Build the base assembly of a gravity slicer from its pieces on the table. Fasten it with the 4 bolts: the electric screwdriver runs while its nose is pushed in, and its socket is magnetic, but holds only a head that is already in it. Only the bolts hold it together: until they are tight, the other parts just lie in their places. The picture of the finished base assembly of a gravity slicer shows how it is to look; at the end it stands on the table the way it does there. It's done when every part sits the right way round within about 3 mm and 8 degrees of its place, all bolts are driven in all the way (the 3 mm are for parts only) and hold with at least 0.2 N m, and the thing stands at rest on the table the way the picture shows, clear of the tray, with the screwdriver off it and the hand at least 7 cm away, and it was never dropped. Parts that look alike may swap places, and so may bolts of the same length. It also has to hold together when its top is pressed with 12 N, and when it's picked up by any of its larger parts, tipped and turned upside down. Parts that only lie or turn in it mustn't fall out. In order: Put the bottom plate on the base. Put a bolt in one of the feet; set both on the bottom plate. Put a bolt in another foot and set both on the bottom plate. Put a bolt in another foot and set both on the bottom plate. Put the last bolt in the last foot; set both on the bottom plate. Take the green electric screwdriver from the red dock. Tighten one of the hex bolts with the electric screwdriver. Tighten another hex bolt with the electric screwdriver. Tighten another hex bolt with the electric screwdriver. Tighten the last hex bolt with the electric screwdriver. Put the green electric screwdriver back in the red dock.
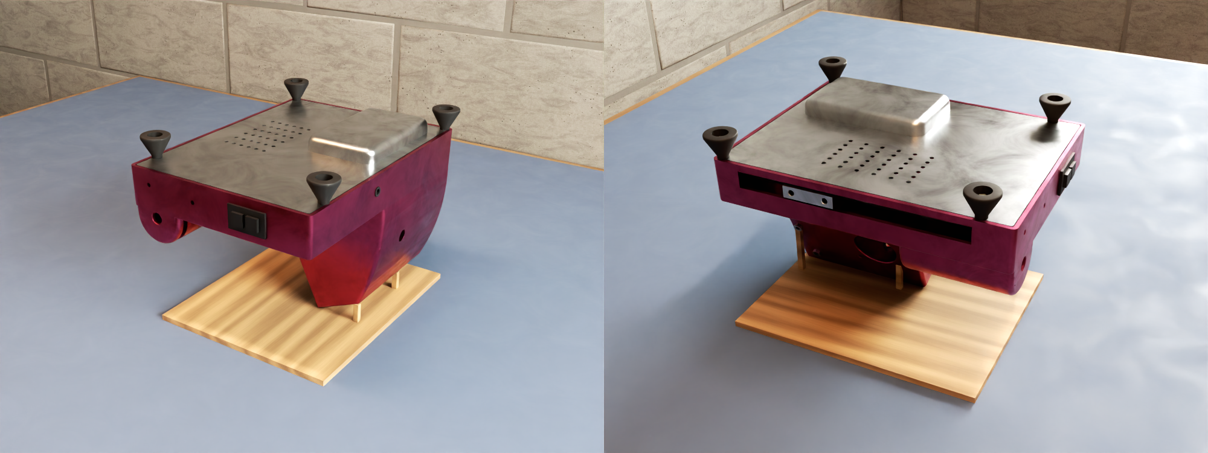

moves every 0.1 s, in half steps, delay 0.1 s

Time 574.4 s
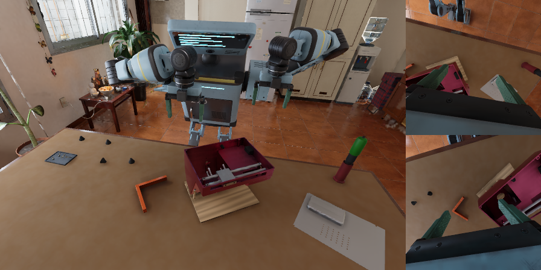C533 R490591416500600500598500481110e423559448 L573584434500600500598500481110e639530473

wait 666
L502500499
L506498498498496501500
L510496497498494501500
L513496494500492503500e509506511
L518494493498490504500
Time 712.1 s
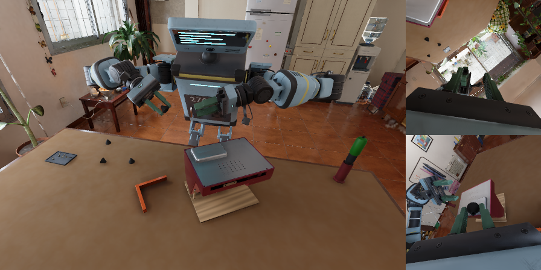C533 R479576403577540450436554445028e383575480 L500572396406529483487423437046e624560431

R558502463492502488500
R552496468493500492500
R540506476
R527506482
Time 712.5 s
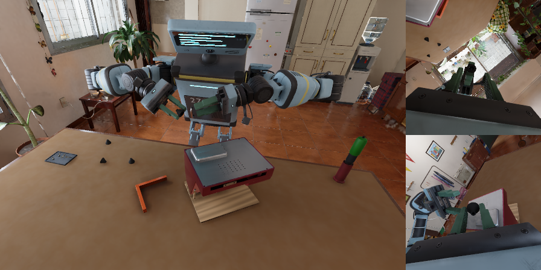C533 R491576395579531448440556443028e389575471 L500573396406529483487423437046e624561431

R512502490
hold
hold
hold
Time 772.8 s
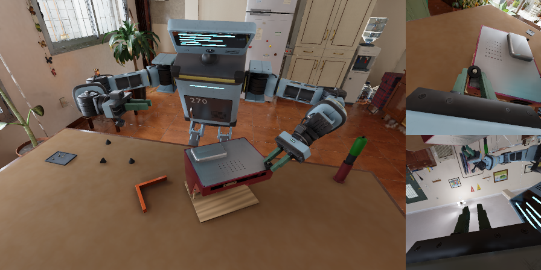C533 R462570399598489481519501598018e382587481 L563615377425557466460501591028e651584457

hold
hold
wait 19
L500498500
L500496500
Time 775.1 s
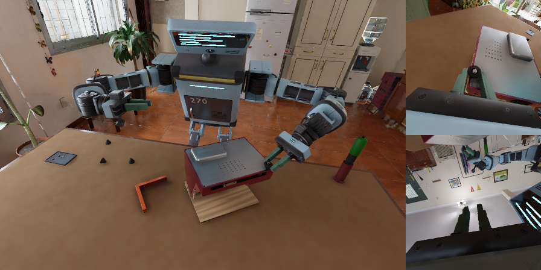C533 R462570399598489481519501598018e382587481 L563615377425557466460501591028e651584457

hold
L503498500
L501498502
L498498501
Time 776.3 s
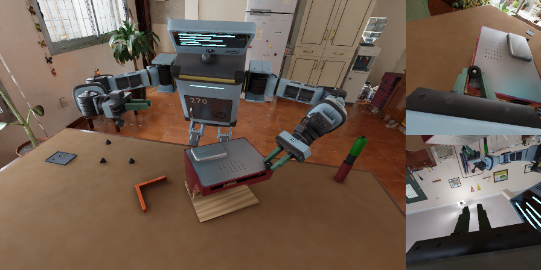C533 R462570399598489481519501598018e382587481 L563615377425557466460501591028e651584457

hold
hold
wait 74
R500502500 L500500500500500500516
R497508503494500505500
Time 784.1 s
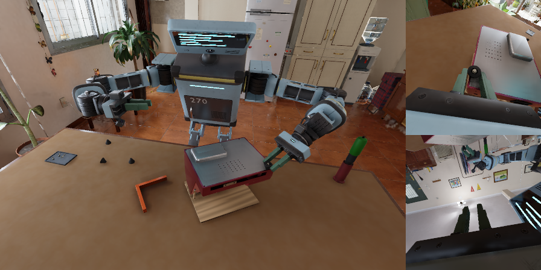C533 R462570399598489481519501598018e382587481 L563615377425557466460501591028e651584457

R494514505488500513500 L501498502
R491516508483500520500 L511490504
R491518511477500525505 L521476509
R489522512474500528500 L527458513
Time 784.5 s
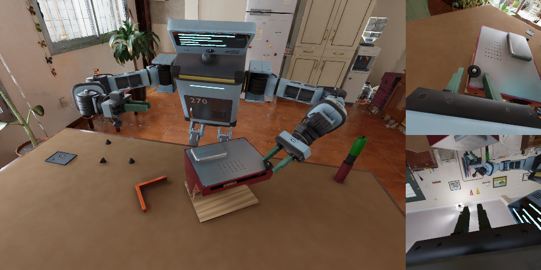C533 R460573400598498482518513597018e381585483 L564613378425557466460501591044e652583459

R489524512475498529500 L526444518503500500500
R486524512475498529500 L510440515511494506500
R485524513474496528500 L495444510519488513500
R483526514474494528500 L482452507524486516500
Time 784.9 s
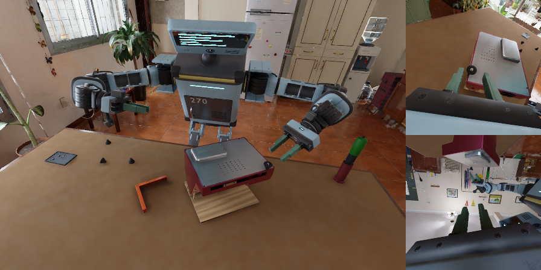C533 R458578403597515482512534593023e380582485 L568602381424556467457495590044e653581462

R483530514477492528505 L475460508528484518500e494486490
R482530516477492528500 L468466509528484518500
R482532518475492529500 L464468507528484518500
R480538520477490528500 L460470508530484516500
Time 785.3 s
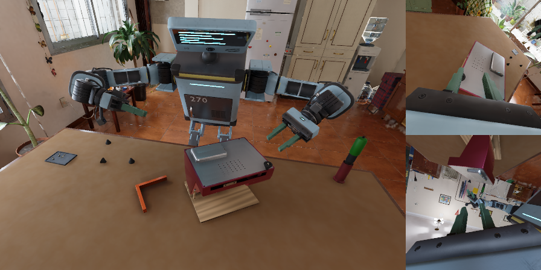C533 R454584406593532483498552585028e378579489 L562593383421553469449471581044e652579459

R479532518477488528504 L460466508530484516500
R479534518477486528500 L457468511530484516500
R480536520478486527503 L455470512530484519500
R480538520479484528500 L451472511530486519500e487486479
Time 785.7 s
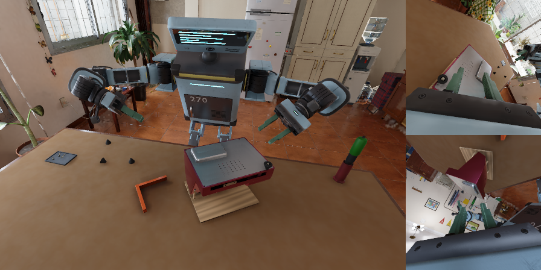C533 R450591411586548484478564574035e377579492 L553586385418550471445448565044e649578455

R477538517479484528500 L448474510530486516504
R476540518481482527500 L445476510531486515500
R474544519481482527505 L447480512531486515500
R474540519481480527500 L447478512530486516500
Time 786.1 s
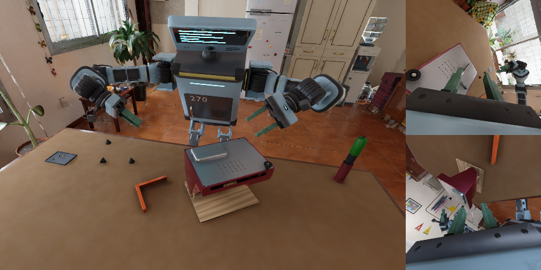C533 R445600415577563486456567560040e376578494 L542581387416547474447428544048e645575449

R476540521484478527500 L444478511531486515500e479482473
R476542521484478527500e495506510 L443480510533486517500
R473544521484478527505 L444482509533488517500e477482473
R474544522487478527500e495508510 L445486510531488515503
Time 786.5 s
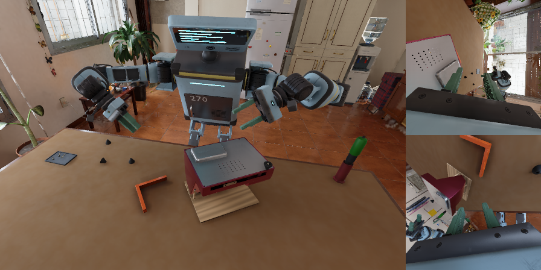C533 R440610419564576488435562543045e375578497 L530577390413543476452414520048e640573443

R476538521485476526500 L447478509530488516500e475474477
R477550522490476525500 L447498509536488514495
R479536515488474526500 L448484508531488515500
R480546517491474526500 L451498508533490514500
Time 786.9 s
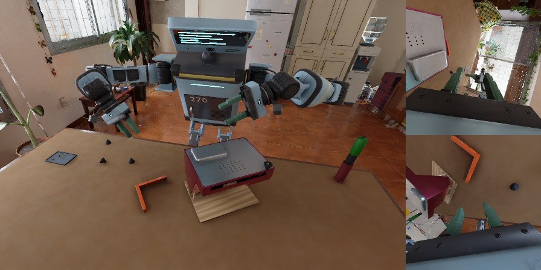C533 R434618424551586491418551524045e374579499 L518573392411539478461408494046e634568437

R479540515491474526500 L455492509533490514500
R479540515492472525500 L458494510533490514500
R479540515492472525500 L460496508534490515500
R482542516494472524500 L464498507536490514500
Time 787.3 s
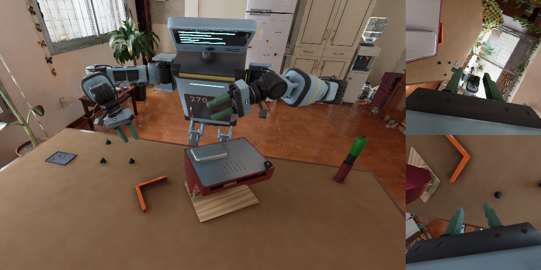C533 R430627427535594494406535503045e374580498 L509572394408535480472409469046e629566433

R480542517497472524500 L468498506535490512500
R481542514498470525500 L473500505533490514500e483484493
R481540511498470525500 L476502505532492512500
R484540512500470524500e504504489 L481506503523496509500
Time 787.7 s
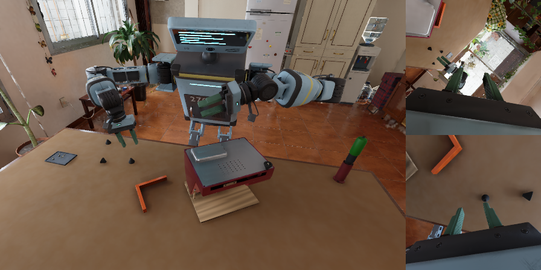C533 R426637430518598497403517481045e375583497 L502572395407531482484419444046e625563431

R485538510500472521500 L486506502512498505500
R487548509501476520500 L493510501
R488552508500480516500
R494542502499488508500
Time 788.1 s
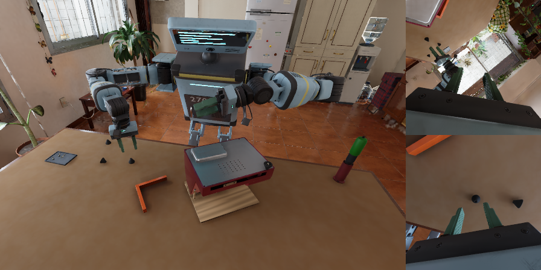C533 R423646433503600500407502462045e376584495 L499573396406529483487423437046e624562431

R498528501
R500514500
hold
hold
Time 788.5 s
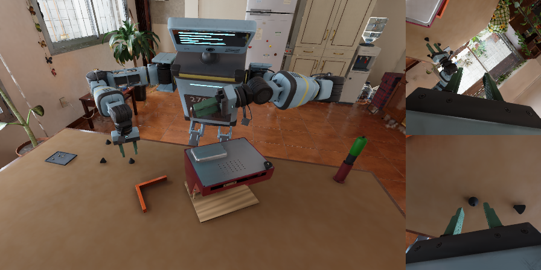C533 R422651433500600500409500459045e376585494 L499573396406529483487423437046e624562431

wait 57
R500500500500500500503
R500510500
R501526502500500500492
R501540504
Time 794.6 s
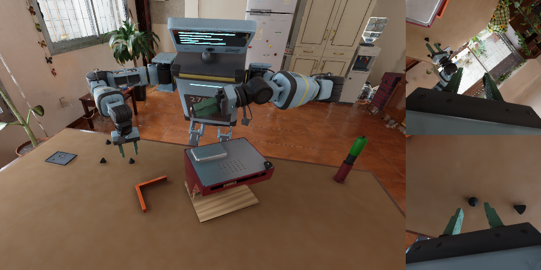C533 R422653433500600500409500459048e376586494 L499573396406529483487423437046e624562431

R500546503
R498540501
R500528500
R502514499
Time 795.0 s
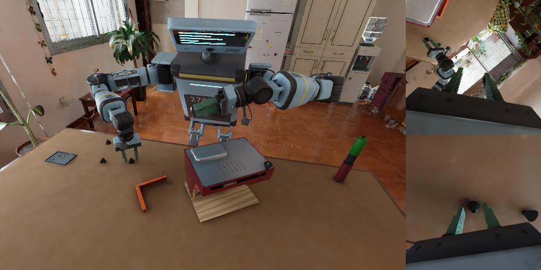C533 R422661433500600500409500459041e377589494 L499573396406529483487423437046e624562431

R502506499
hold
hold
R498500501500500500460
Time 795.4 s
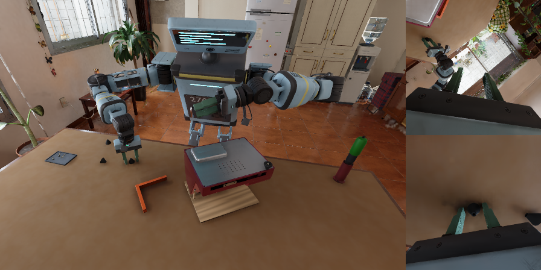C533 R422663433500600500409500459041e377590493 L499573396406529483487423437046e624562431

hold
R500500500
hold
hold
hold
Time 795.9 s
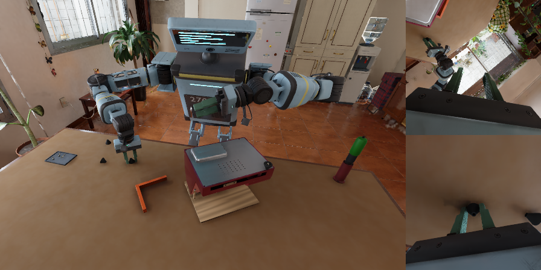C533 R422663433500600500409500459028e377590494 L499573396406529483487423437046e624562431

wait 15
R500494500
R502478499
R504454499
R510426497496500495500
R515406493494502490500e492466515
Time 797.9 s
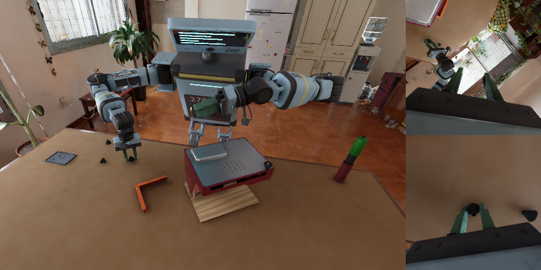C533 R423656433501600499409500459028e376587495 L499573396406529483487423437046e624562431

R519396489490502482500
R528396484485502476500
R534398481483502475500
R540398479482502473500
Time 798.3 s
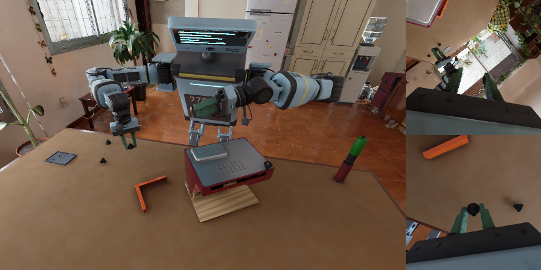C533 R428634430514598489409509460028e374581499 L499573396406529483487423437046e624562431

R546400476484502472500
R552404474484502472500e502476496
R559406470482502473500
R562410468481502472500
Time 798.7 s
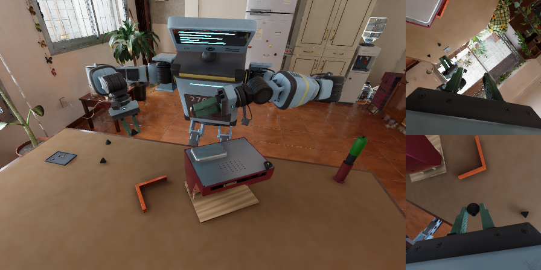C533 R438612425533591477411522460028e375576498 L499573396406529483487423438046e624562431

R568414465482502470500
R571418463482502470500
R577424460481502469500e514488467
R583430458480502467500
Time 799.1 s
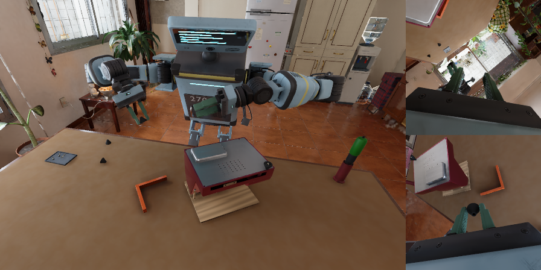C533 R453594417551578464416534457028e377574491 L499573396406529483487423437046e624562431

R584436457480502467500
R584444454480502467500
R584452454478502466500
R581462454480502467500e524510458
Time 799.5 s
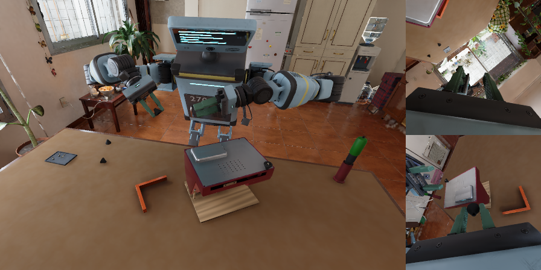C533 R471580407567558453426547452028e382574482 L499573396406529483487423437046e624562431

R576474456481502469500
R571484457482502473500
R564498461487502479500
R553502467492500488500
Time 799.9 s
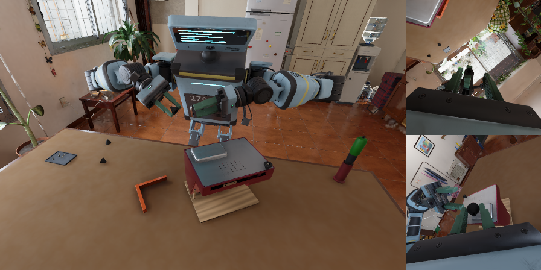C533 R487575398576536446436555446028e388578472 L499573396406530483487423437046e624561431

R536504477496500495500e521500472
R521506487
hold
hold
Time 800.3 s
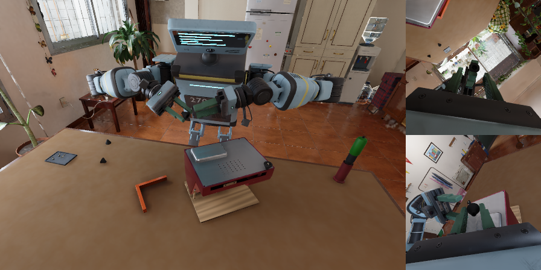C533 R494576393577532445438555445028e391578468 L499573396406529483487423437046e624563431

hold
hold
hold
hold
hold
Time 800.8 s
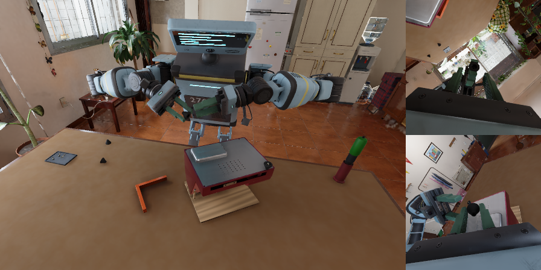C533 R494576393577532445438555445028e391578468 L499573396406529483487423437046e624563431

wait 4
B500499500
B500496500
R500500500 B499493500
B499490500
B499487500
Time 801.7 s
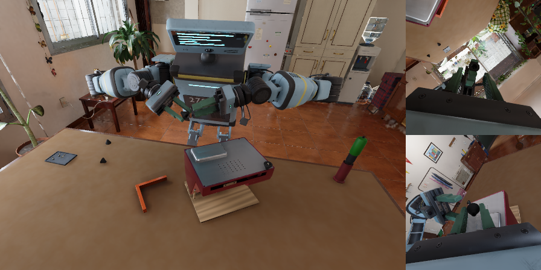C533 R491576394577532445438555445028e389578468 L497573397406529483487423437046e621563431

B499484500
B498482500
B498479500
B498476499
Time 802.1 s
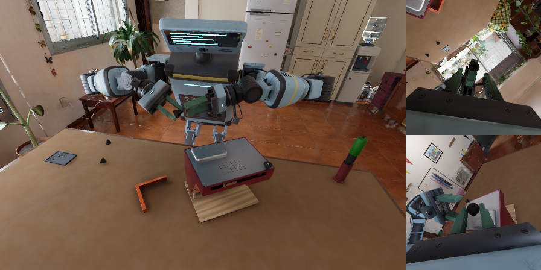C533 R484576396577532445438555445028e381578471 L490573399406529483487423437046e614563433

B498474499
B497472500
B497469500
B497467500
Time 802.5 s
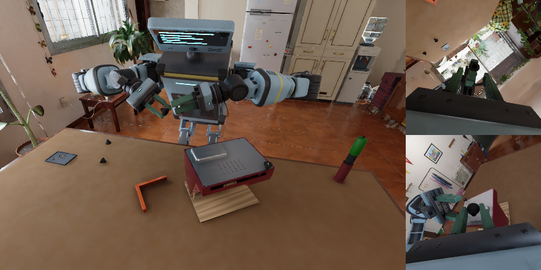C533 R472576400577532445438555445028e370578474 L478573402406529483487423437046e602563437

B497466500
B497465500
B497463499
B496462499
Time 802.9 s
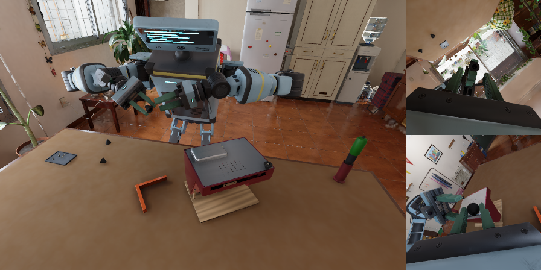C533 R457576404577532445438555445028e355578479 L463573407406529483487423437046e587563441

B496461500
B496461500
B497460499
B497460499
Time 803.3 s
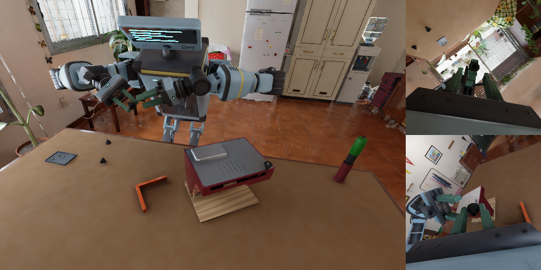C533 R441576409577532445437555445028e338578484 L446573412406529483487423438046e571563446

B496460500
B496461500
B496461500
B497462499
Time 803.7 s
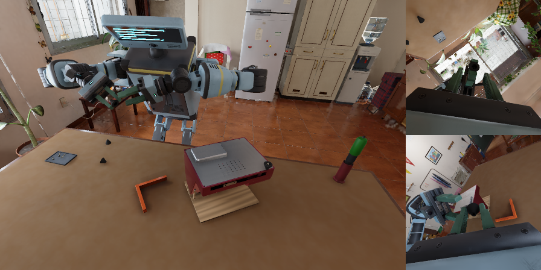C533 R424576414577532445437555445028e322578489 L430573417406529484487423438046e554563451

B497463499
L500500500 B497464500
B497466500
B497468500
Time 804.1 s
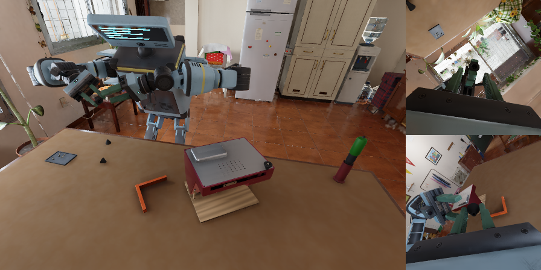C533 R409576418577532445437555445028e307578493 L414573421406529484487423438046e539563455

B497470500
B497471500
B498473499
B498476499
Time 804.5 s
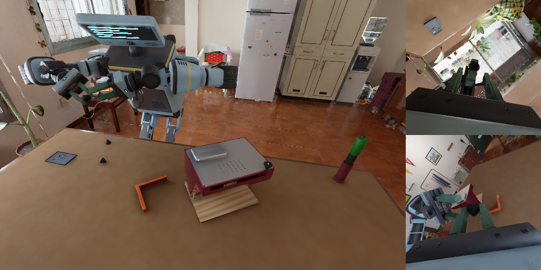C533 R397576422577532445437555445028e295578497 L402573425406529484487423438046e527563458

B498479500
B498482500
B499484500
B499487500
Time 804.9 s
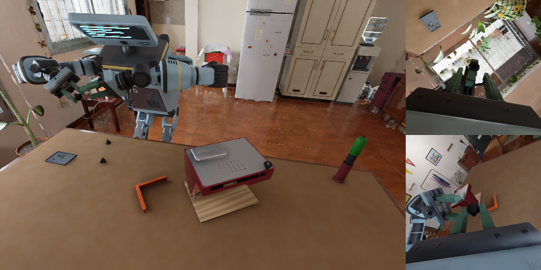C533 R389576425577532445437555445028e287578500 L394573427406529484487423438046e519563461

B499490500
B499493500
hold
hold
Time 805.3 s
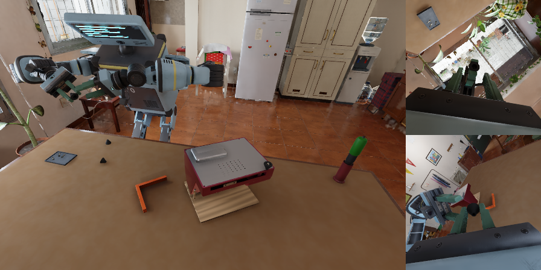C533 R386576426577532445437555445028e284578501 L391573428406529484487423438046e516563462

hold
hold
hold
hold
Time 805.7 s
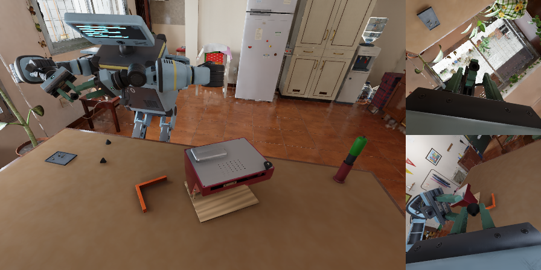C533 R386576425577532445437555445028e284578500 L391573428406529484487423438046e516563462

hold
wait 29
L499500498500500500503
L489502499
L477504498500498500493
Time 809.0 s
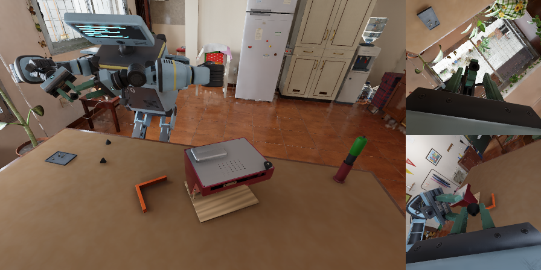C533 R386576425577532445437555445028e284578501 L391573428406529484487423438049e515562461

L469506498502496499500
L468506496
L473506497
L483504496
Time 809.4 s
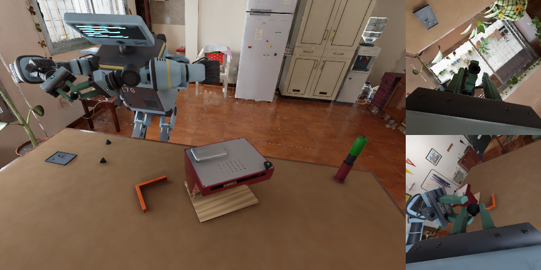C533 R386576425577532445437555445028e284578501 L385575427406530482487424437042e510558459

L492502497
hold
hold
L501500502501500502460
